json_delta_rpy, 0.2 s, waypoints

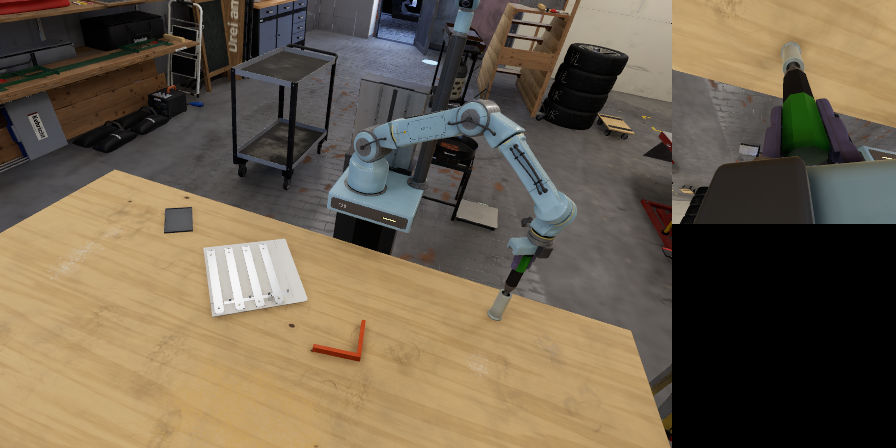R 360 566 978, 0 0 -100, 51 -86 0, 33. Base. Camera 1406 258 1691, -79 -20 -58, -33 93 12

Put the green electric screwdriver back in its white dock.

{"arm": {"position": {"x": -0.6, "y": 0.8, "z": -10.0}, "rotation": {"roll": 0.0, "pitch": -0.3, "yaw": 0.0}, "grip": 0.00}}
